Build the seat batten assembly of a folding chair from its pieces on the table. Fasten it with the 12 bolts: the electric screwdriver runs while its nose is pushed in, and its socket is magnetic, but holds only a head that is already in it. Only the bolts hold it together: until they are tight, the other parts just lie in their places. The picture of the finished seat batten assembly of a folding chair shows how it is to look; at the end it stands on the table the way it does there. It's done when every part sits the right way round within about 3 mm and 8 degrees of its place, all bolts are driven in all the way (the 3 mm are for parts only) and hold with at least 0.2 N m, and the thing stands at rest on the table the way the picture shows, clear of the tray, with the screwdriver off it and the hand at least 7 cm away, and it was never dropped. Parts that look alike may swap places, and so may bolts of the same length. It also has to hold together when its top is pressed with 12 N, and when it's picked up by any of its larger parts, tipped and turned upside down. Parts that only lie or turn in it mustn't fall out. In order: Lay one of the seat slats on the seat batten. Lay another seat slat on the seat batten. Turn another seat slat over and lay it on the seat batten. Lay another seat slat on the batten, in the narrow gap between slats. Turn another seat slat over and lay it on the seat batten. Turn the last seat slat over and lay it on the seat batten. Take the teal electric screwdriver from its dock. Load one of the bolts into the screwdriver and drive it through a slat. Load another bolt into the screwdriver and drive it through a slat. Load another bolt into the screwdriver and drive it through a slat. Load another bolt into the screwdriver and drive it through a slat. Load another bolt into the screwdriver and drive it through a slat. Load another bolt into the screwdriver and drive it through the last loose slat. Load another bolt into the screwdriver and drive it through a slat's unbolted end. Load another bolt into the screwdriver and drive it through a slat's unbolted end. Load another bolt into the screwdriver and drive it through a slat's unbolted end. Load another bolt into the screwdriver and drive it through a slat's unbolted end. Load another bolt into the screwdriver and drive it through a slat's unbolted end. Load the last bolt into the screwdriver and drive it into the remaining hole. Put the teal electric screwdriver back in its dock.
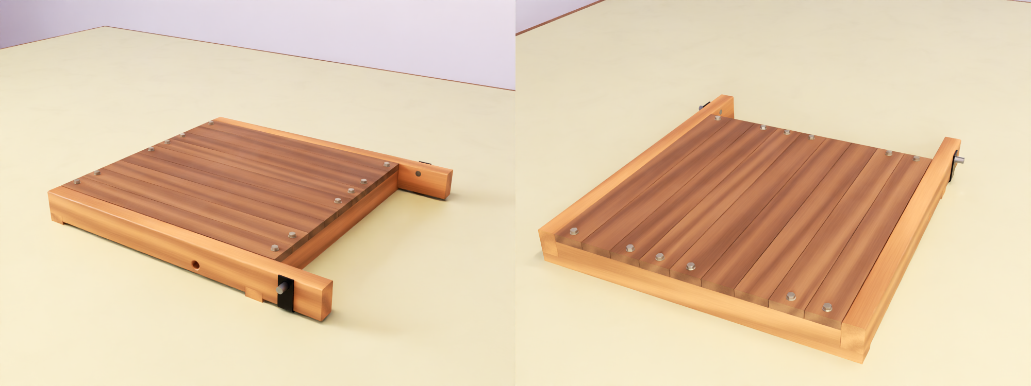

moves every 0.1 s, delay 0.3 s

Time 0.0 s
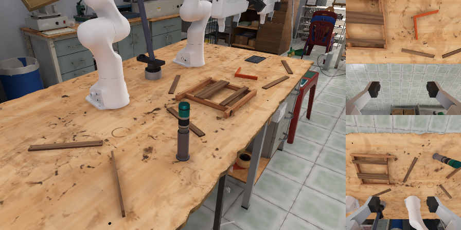C530 R543543470500600500441500419080e434475520 L608556575500600500558500581080e532474664

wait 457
R499500499500500500460 L500500499500501500460
R496504496500496500460 L498503494500506500460
R491508490500492500460 L495507486500512500460
R483515481500486500460 L492512475500522500500
R477519473500481500468 L490517465500531500500
R473522467500477500500 L487520458500537500500
R471523465500475500500 L484519455500540500468
R470526465500474500500 L479519455499542500500
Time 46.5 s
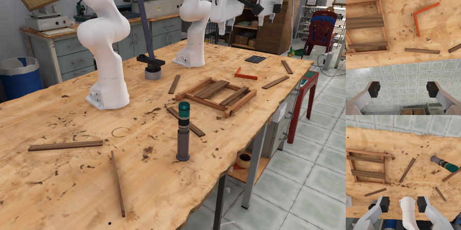C530 R539546466500600500451500413041e433475520 L607558569500600500572500569080e535475661

R470529467500474500500 L475522458499542500500
R470529466500474500500 L470522462499542499500
R469527465500474500500 L466522464499541499500
R469526465499474500500 L461522468499541500500
R470525465499474500500 L459523472500540500500
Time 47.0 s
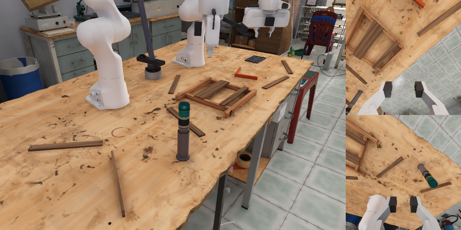C530 R524560449500600500495500400023e431475517 L597569547499600501600501503038e544478647

R469526465500474500500 L457521476500540500500
R469527466500474500500 L454520480500540500500
R468527466500474500500 L452517485499539500500
R467526465499474500500 L449516490499538500500
R467527465499474500500 L449516495500538500500
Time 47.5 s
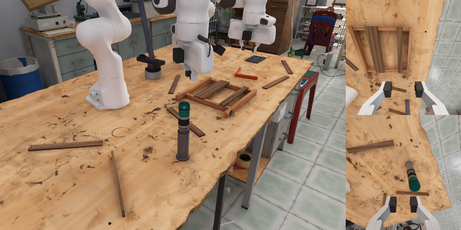C530 R508573430500600500543500410023e434475511 L577580531500600501575501434038e546482636

R468527465500475500500 L449516499500538501500
R468526465500475500500 L449514504500539501500
R467524465500474500500 L447510508500540500500
R468524466499474500500 L447505514500539500500
R470526466499474500500 L449503519500539500500
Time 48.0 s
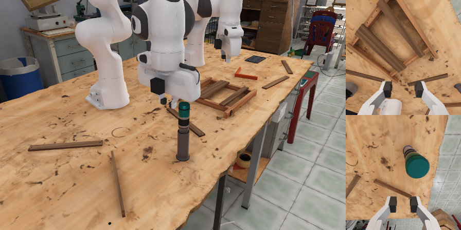C530 R492587412500600500580501440023e440478502 L552589526500600501512501401038e544484632

R469527466499474500500 L452505522500539501500
R468527465500474500500 L455509524500539501500
R470527464500474500500 L460514529501538500500
R472527464500474500500 L463519533501536500500
R474529468499477499500 L468524536500534500500
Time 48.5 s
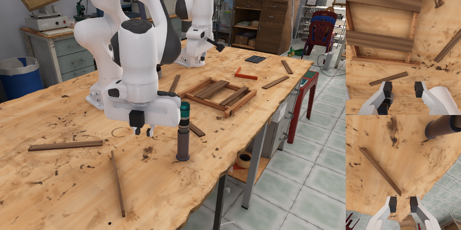C530 R475601394499600500599501485023e446485488 L524592534500600500443500418038e538481635

R477530474499482499500 L471527538500533501500
R486530485499489500500 L473530538501532501500
R496528494499495500500 L475532536501530500500
R501522499 L478534532500527500500
R502515500 L482535527500522500500
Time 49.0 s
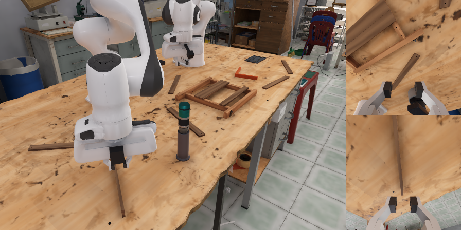C530 R460616377500600501596500528023e446496471 L506603551500600500404500471038e532479639

R502507500 L490534516500513501500
L497531507500506501500
L501524501
L500516501
L500508500500499500500
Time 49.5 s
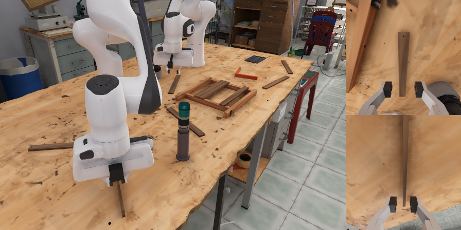C530 R460626375500600500595500532023e447501466 L495620566500600500401500515038e534483631

hold
hold
hold
hold
hold
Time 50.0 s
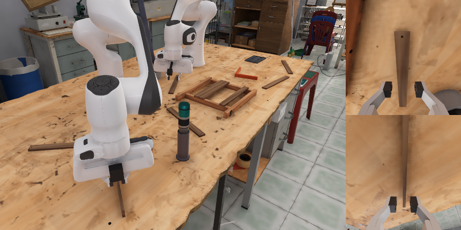C530 R460626375500600500595500532023e447501466 L495628566500600501401500516038e536488623

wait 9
L500506500
L500513500
L500520500
L501521500
L501519501500501500500
L500513501
L500507501
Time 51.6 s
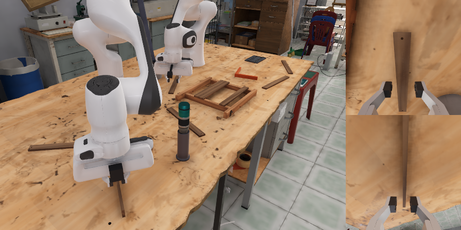C530 R460626375500600500595500532023e447501466 L495632566500600501401500516038e536491619

hold
hold
hold
hold
hold
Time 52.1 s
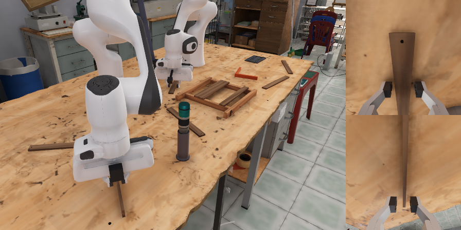C530 R460626375500600500595500532023e447501466 L496638566500600501401500516038e535495615

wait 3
L500500500500500500496
hold
hold
L500500500500500500496
hold
L500500500500500500496
hold
L500500500500500500496
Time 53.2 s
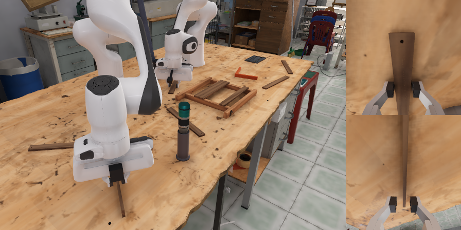C530 R460626375500600500595500532023e447501466 L496638566500600501401500516030e535495615

hold
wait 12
L500495500
L501488500
L502476499500499500500
L503466498501497500500
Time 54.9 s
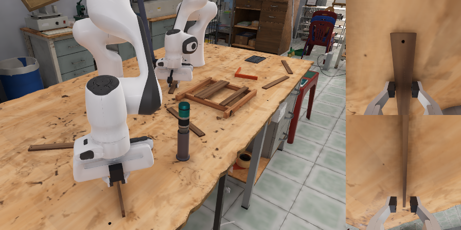C530 R460626375500600500595500532023e447501466 L496638566500600501401500516026e535495615

L510464493501489500500
L523473486501476500500e500485525
L534483480501465501500
L539491478501460501500
L542494478501459500500
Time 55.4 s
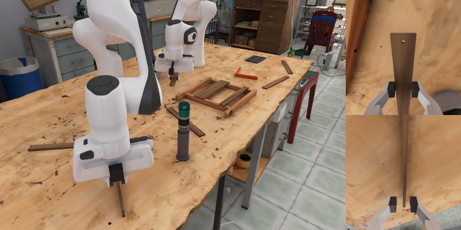C530 R460626375500600500595500532023e447501466 L497626565500600500400500510026e537487626

L543494479501459500500
L544493479500459500500
L545494481500459500500
L546495484500459500500
L546496488500459500500
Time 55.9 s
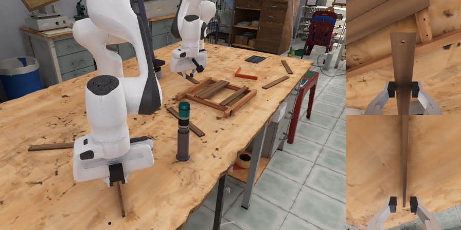C530 R460626376500600500595500532023e447501466 L517620554498600502418499443026e540485629

L546495489500459500500
L545494489501459500500
L544493490501459500500
L543494492500459500500
L542495493500459500500
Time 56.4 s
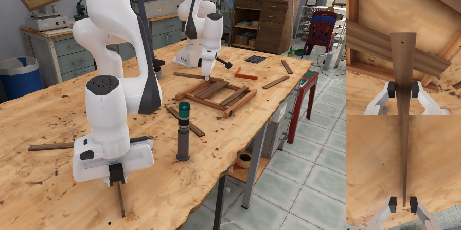C530 R460626375500600500595500532023e447501466 L541617547497600500481500402026e544485629

L540495494500459500500
L536501495501463500500
L532513497500469500500
L522525499500479500500e507513482
L509528501500490500500
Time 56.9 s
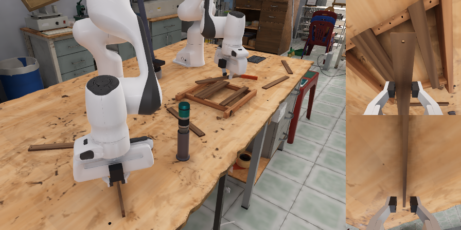C530 R460626375500600500595500532023e447501466 L564614542496600499554501416026e548486629

L500524500
L498517501
L499510501
hold
L500501500
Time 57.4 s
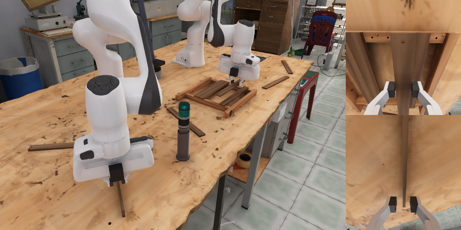C530 R460626376500600500595501532023e447501466 L573625542496600499579502438026e551492621

hold
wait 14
L499504499
L498508498501500499500
L498509498
L500506498501500498500
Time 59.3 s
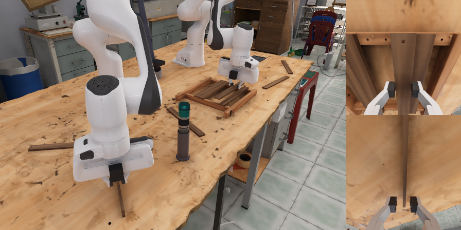C530 R460626375500600500595500532023e447501466 L573627542496600498578502438026e552494620

L502503498
hold
hold
hold
hold
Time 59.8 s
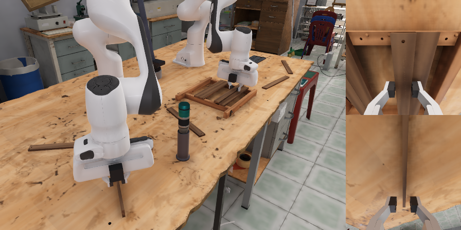C530 R460626375500600500595500532023e447501466 L573631541499600500578501438026e552496617

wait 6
L501500500500500500515
L501500500500500500507
hold
hold
hold
hold
hold
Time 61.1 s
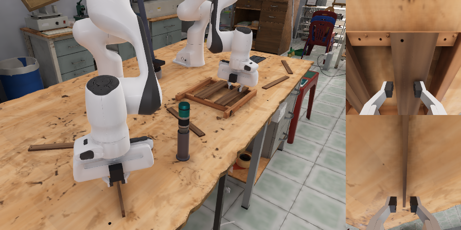C530 R460626375500600500595500532023e447501466 L573631541499600500578501438033e552496617

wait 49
R500506500
R501514500e506508495
R501519501
R501519501500501500500
R500516501
R501513502
R501507500
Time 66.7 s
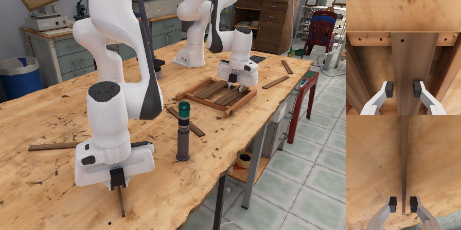C530 R460630376500600500595500532023e449504464 L573631541499600500578501438033e552496617

hold
hold
hold
hold
hold
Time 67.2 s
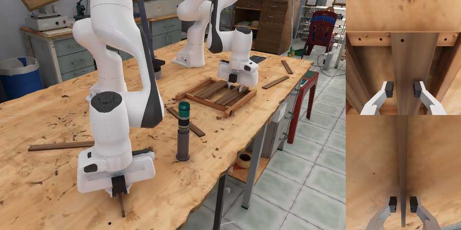C530 R460636376500600500595500531023e449507462 L573631541499600500578501438033e552496617

hold
hold
hold
R500500500500500500493
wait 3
R500500500500500500494
hold
R500500500500500500497
hold
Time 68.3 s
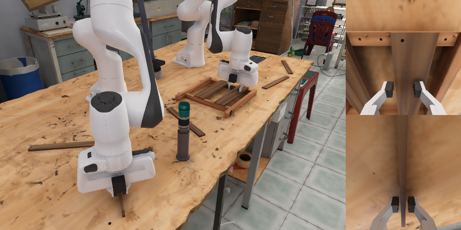C530 R460636376500600500595500531016e449507462 L573631541499600500578501438033e552496617

hold
hold
R500500500500500500497
hold
hold
hold
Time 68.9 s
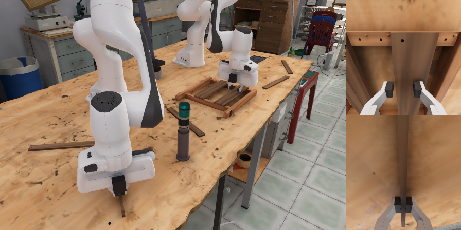C530 R460636376500600500595500531007e449507462 L573631541499600500578501438033e552496617

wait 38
R500494500 L500494499
R500485501 L501486499
R500472500 L501473498
R500462500 L500463499499502499505
R505454502501503502500 L502454498496506497500
R512451507503505504500 L505449497493510495500
R521452512504506505500 L508448494490514494500
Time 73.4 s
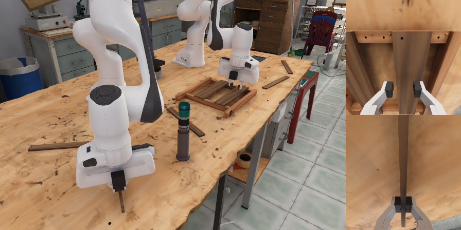C530 R460630376500600500595500531007e448503464 L573625541499600500578501438033e551493620

R525452513503507505500 L508449493488517493500
R529452512503508506500 L510450494488518492500
R529452510504508506500 L511449493487517491500
R528452510504508506500 L512449493487517492500
R526452511504508506500 L510451494488517492500
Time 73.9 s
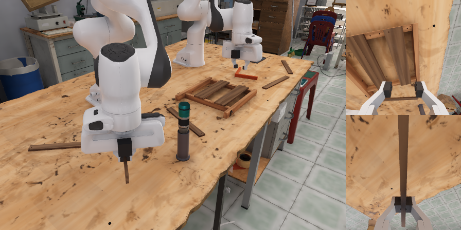C530 R467606380494600503597505523007e448492477 L576600539506599485564485424038e544482636

R527455514504508506500 L509455493488517492500
R529460517504509507500 L510461491488516492500
R534468523505510508500 L510481489492511494500
R539475528505512508500e516503506 L507505487496505497500
R543485532506512509500 L504519489
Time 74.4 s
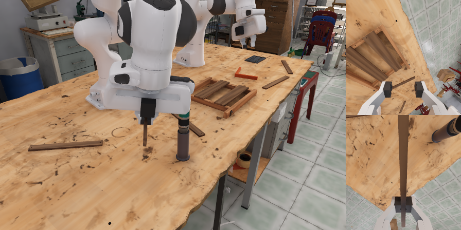C530 R481581386485598510599514508007e448487485 L581574535512591460533458415038e537476650

R545492535506512509500 L502516493
R544497537506512509500 L500508496
R544499538506512509500
R543500539506512509500
R541501540506512508500
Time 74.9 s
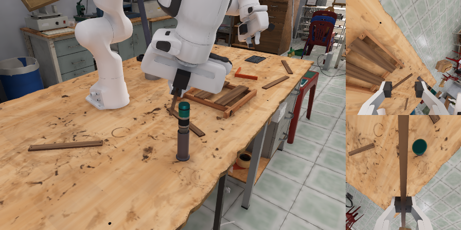C530 R501570400474594522595528489007e455488488 L584573530512587452521450416038e540478646

R539500541505511508500
R536499542505511508500
R534499543505511508500
R533500543505511507500
R531501544506511507500
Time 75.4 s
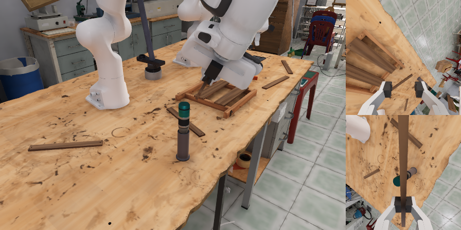C530 R522569421467587536585544472007e465493489 L584574529512587452522450416038e540478646

R529502546506512508500
R528502547505512508500
R528501548505512508500
R527499549505511507500
R524500549506511507500e508502511
